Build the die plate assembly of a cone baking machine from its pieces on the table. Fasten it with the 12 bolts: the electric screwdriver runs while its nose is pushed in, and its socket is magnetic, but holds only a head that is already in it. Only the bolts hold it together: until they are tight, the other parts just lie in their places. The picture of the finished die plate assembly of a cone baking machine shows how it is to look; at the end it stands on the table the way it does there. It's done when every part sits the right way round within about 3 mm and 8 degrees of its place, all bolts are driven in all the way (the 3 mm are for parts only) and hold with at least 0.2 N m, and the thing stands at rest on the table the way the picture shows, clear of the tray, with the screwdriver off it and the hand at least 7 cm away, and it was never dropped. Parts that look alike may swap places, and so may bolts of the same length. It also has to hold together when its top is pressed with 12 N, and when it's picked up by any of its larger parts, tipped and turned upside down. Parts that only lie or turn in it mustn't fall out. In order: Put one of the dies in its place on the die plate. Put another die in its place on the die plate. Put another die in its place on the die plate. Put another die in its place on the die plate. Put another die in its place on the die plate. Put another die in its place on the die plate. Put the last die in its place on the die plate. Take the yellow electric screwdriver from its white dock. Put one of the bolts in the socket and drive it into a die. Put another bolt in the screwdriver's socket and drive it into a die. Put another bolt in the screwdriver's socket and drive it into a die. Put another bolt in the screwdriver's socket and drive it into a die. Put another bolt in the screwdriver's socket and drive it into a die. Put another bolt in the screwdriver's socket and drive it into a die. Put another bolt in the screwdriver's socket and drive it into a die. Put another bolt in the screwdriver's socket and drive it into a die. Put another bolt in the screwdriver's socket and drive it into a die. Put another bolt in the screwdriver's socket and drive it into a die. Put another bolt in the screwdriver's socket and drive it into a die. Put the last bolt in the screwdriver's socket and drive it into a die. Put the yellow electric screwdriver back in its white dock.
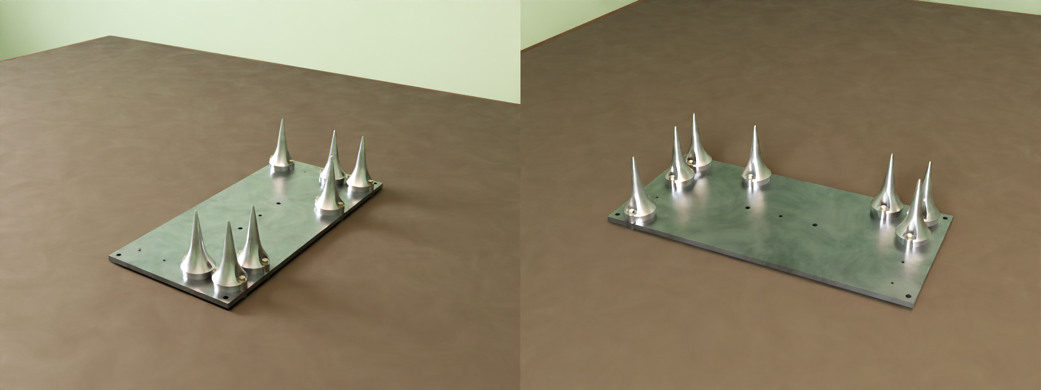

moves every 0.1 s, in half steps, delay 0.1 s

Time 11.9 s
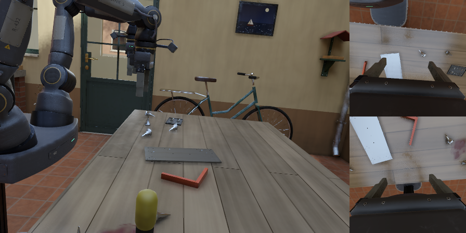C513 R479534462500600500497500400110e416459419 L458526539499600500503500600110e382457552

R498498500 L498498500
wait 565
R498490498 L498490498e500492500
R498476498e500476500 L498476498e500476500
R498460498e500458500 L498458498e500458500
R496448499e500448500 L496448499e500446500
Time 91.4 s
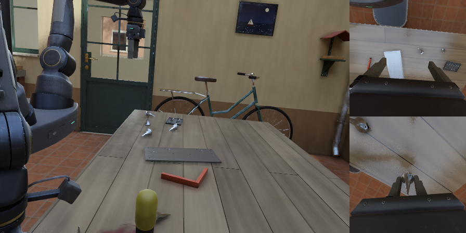C513 R452588322500600500562500422032e418472362 L459509538499600500504500600110e382440552

R509466546502498498500 L510548463488524500460
R512466575506500499500 L521566449480540501460
R514474600511500498500 L524576439474556500463
R512480611512500498500 L524576441470562497500
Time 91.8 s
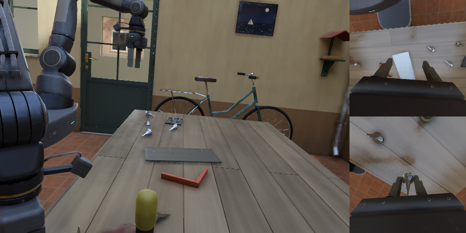C513 R455582335501600504563502422032e416464368 L463522527497599487530513595070e391440551

R509482615515500496500 L519572444467566492500
R510482613517500497500 L517564446463566488500
R512482609519500497500 L517558446462564484500
R515482608521500497500e499482520 L519556448463562480500
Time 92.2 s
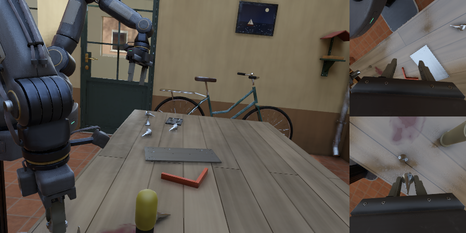C513 R457579358503599515563510423032e414458373 L467536516492594466570530565056e404442552

R514482610521500495500 L519558448463562478500
R516480612521500495500 L516556450463560476500
R518480612521500495500 L517556448462556471500
R518482614523500496500 L520560442461554467500
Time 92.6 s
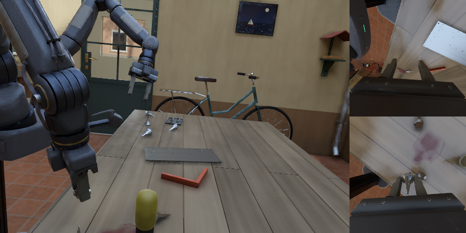C513 R461575382506595529563519425032e414455376 L471548504488583446594527521056e420450556

R516484610523500496500 L522564441461550467500
R516484610523500494500 L524570441465544468500
R516482610521500493500 L523568449472534471500
R516480614521500495500 L517554460481522479500
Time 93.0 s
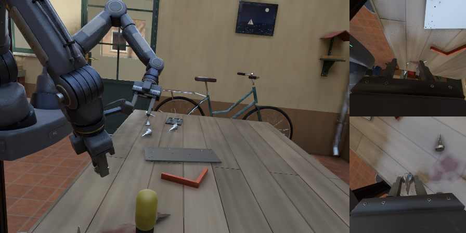C513 R465572405509589544564528428032e414455377 L476562493485571431599507485056e437466563

R514478612521500495500 L508530477490512488500
R510478609521500495500 L504512490
R510478609521500495500
R513478607519500495500
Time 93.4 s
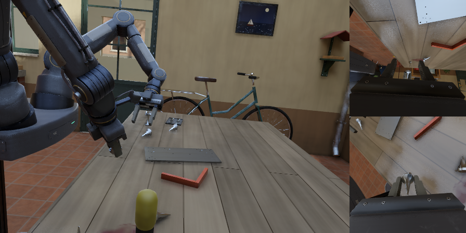C513 R468568428512582556565537433032e418457378 L477566489485568428598501480056e441472565

R516480610519500495500
R516482610517500497500
R515482606515500496500
R514482602513500496500
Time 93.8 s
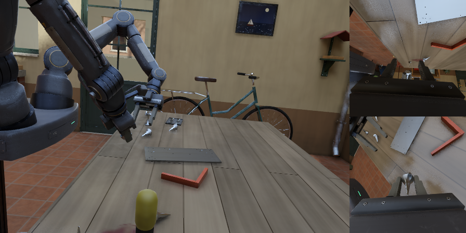C513 R471565450514575565566543438032e425460379 L477566489485568429598501480056e441471565

R512484589511500498500
R509488570507500497500
R505492545
R501494518
